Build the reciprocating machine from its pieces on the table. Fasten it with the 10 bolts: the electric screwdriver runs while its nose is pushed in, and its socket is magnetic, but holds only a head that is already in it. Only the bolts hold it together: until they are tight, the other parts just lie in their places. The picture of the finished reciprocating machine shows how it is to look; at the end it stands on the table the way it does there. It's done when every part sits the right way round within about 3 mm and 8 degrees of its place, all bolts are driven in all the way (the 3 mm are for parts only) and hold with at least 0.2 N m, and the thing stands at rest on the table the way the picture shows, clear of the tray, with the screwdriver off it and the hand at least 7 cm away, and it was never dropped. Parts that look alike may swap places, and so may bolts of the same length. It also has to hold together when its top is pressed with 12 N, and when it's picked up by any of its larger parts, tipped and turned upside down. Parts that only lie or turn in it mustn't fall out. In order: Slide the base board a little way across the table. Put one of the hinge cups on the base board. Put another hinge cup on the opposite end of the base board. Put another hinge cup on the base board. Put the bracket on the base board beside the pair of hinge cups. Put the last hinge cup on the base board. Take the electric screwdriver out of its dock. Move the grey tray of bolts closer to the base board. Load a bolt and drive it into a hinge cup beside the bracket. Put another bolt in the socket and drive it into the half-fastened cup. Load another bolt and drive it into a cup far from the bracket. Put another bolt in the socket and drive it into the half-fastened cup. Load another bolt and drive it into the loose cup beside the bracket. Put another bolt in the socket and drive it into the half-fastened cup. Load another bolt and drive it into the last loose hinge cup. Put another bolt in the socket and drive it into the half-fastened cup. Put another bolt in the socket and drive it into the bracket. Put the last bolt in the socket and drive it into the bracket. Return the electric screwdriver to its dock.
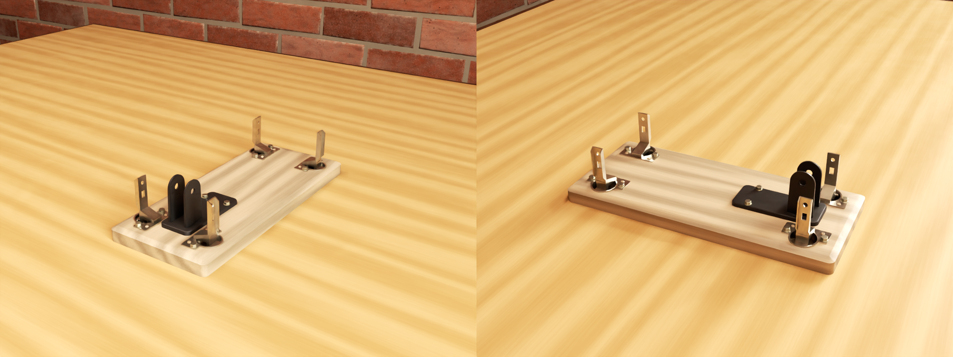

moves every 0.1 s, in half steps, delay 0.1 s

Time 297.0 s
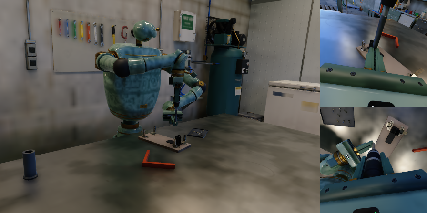C512 R525557558500600500494500400033e457514537 L525588558511517402401500489002e570549654

R501496502
hold
hold
hold
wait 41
L498500501500500500515
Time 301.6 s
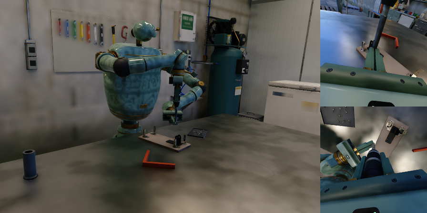C512 R525556558499600500494500400033e457514537 L525587558511516402401500489002e570550654

L498500501500500500510
hold
hold
hold
R498494501
R498488501
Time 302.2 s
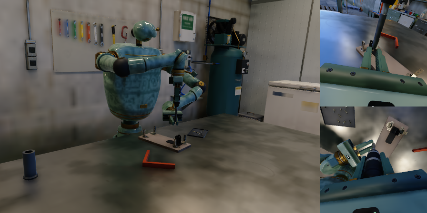C512 R525556558500600500494500400033e457514537 L525588558511516402401499489012e570550654

R497480497 L500498508
R497474490 L500498516502500499503
R500478477 L505498526509500504500
R502486460 L515500533517498508495
R503498441 L531506539530496513500
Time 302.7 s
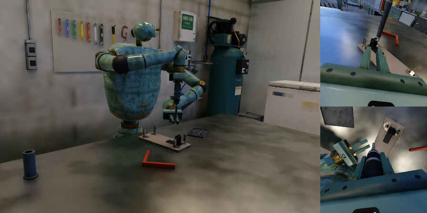C512 R525552554500600500494500400033e456511536 L526587562511521403401498489015e572549656

R506510428 L542510542542494518500e542440524
R508516421 L551514542549492522500
R507518417e505526503 L556516541554490525500
R504518420 L559516542558488524500
R503520425 L559516544560486523500
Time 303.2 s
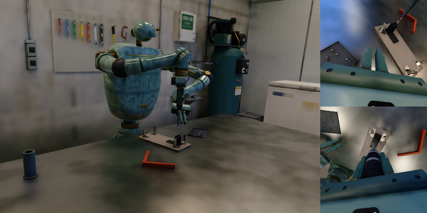C512 R526556533500600501494501400033e455515536 L539591574509561421403486478010e582533663

R500528438 L560516546560484521503
R498538455 L560514546559482517503
R499542473 L560510546560480517495
R501538489 L560506546560480515500
R503530497 L555510541555480512500
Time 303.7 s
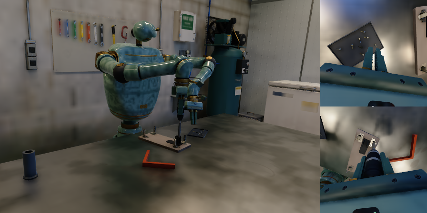C512 R526565520500600501494501400033e457521537 L556595586504594466412488455006e584509660

R502520499 L547518535548484508500
R500510500 L534524526535488505500
L521528517524492504500e494530485
R499496502 L510526508513496501500
L501520504
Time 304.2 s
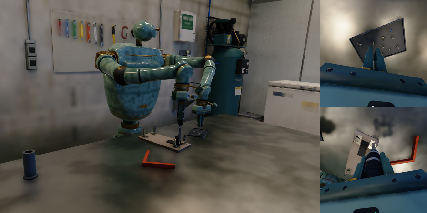C512 R527570520500600500494500400033e457524538 L565602594499600500418499442006e582507653

L499510502
hold
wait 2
L500500500
hold
hold
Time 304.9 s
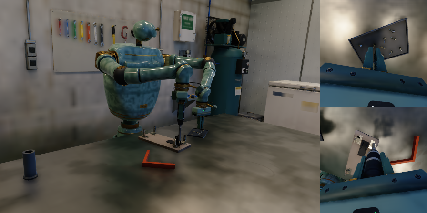C512 R527570520500600500494500400033e457524538 L565604594500600500418500442006e581510652

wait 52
L499500502
R498502501 L499504502
R498508501 L499510502
R498514501 L499516502
R498516501 L497518503
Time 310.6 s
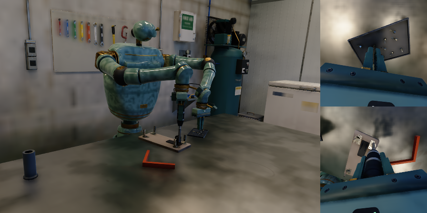C512 R527571520500600500494500400033e457524538 L565606594500600500418500442006e581510652

R498512501 L497516503
R498506501 L499512502
R498504501 L499508502
R498504501 L499506502
R499504502
